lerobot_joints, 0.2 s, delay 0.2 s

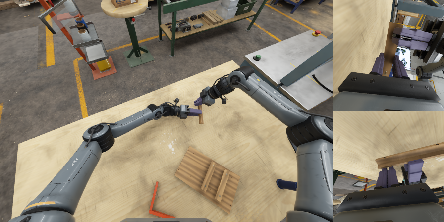R joints 76 42 -82 78 -68 11 42, 577 -191 102, 5 45 -89, -99 12 0, 6. L joints 56 10 -87 63 -13 34 -41, 514 -197 88, -4 -99 -13, 0 -13 99, 28. Torso joints 364. Base. Head 0 64. Camera 222 0 716, 44 0 -90, 0 -100 0
{"right_j1.pos": 75.9, "right_j2.pos": 41.8, "right_j3.pos": -82.1, "right_j4.pos": 77.8, "right_j5.pos": -68.2, "right_j6.pos": 10.6, "right_j7.pos": 41.9, "right_grip.pos": 6, "left_j1.pos": 55.6, "left_j2.pos": 10.1, "left_j3.pos": -87.3, "left_j4.pos": 62.5, "left_j5.pos": -12.5, "left_j6.pos": 34.5, "left_j7.pos": -41.5, "left_grip.pos": 29, "t1.pos": 363.8, "forward.pos": 0.0, "left.pos": 0.0, "turn_left.pos": 0.0, "pan.pos": 0.1, "tilt.pos": 64.1}

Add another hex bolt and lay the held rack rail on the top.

{"right_j1.pos": 75.9, "right_j2.pos": 41.8, "right_j3.pos": -82.1, "right_j4.pos": 77.8, "right_j5.pos": -68.1, "right_j6.pos": 10.6, "right_j7.pos": 41.9, "right_grip.pos": 22, "left_j1.pos": 55.6, "left_j2.pos": 10.1, "left_j3.pos": -87.3, "left_j4.pos": 62.5, "left_j5.pos": -12.5, "left_j6.pos": 34.5, "left_j7.pos": -41.5, "left_grip.pos": 0, "t1.pos": 363.8, "forward.pos": 0.0, "left.pos": 0.1, "turn_left.pos": 0.0, "pan.pos": 0.2, "tilt.pos": 64.1}
